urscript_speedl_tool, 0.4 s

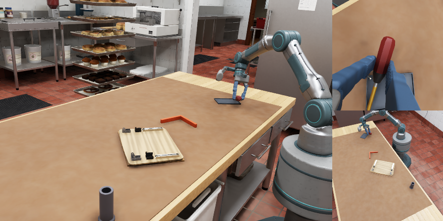R 459 559 1728, -13 89 -43, -99 -7 15, 30. Base. Camera 609, 2 36 93, 100 -7 0

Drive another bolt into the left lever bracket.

speedl(in_tool([0.061, 0.000, 0.000, 0.05, 0.01, 0.00]), a=5)
rq_move(254)
set_base([0.000, 0.000, 0.000])
